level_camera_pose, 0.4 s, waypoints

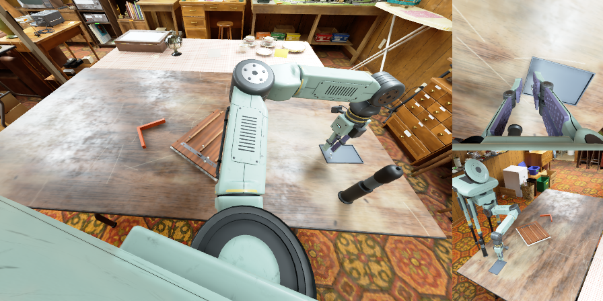R 415 474 374, -1 100 -1, 97 1 24, 20. Base. Head 19 53. Camera 1287, 0 80 60, 100 0 0
R604618344499600499597501524020 B500500500 E500500

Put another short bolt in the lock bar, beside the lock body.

R610622344500600500597500524020
